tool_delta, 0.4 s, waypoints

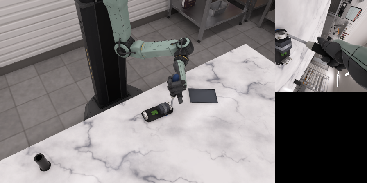R 119 818 679, -80 33 -49, 53 3 -85, 0, tips 80 114 95, 28 38 83, 6 37 70, -16 38 60. Camera 996, 0 76 65, 100 0 0

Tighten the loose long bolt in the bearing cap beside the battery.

R502500502500499500500t499501500i500500495m501503500r500503499
